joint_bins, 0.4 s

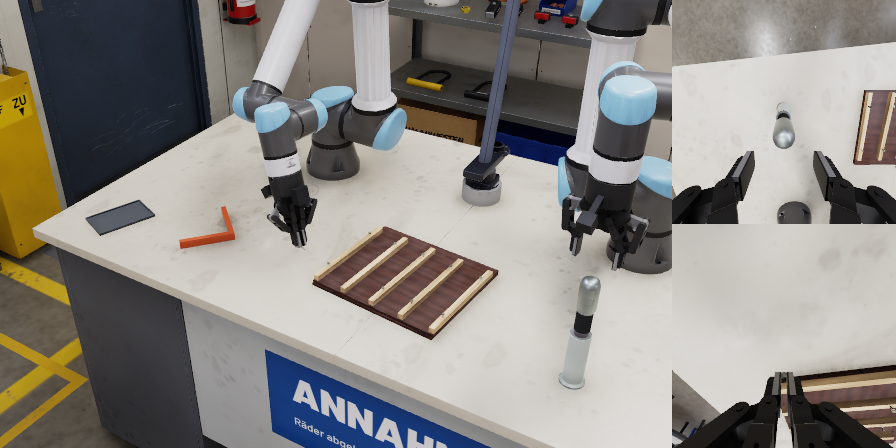R joints -2 5 132 143 74 -74, 494 -233 80, 11 28 -95, -95 30 -3, 6. L joints -16 -4 102 98 90 -22, 540 417 293, 0 -1 -100, -10 -99 1, 63. Camera 1658 630 1026, -71 -46 -54, -54 84 -2

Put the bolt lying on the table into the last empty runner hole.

175 147 86 90 185 163 1 128 128 128 128 128 128 187
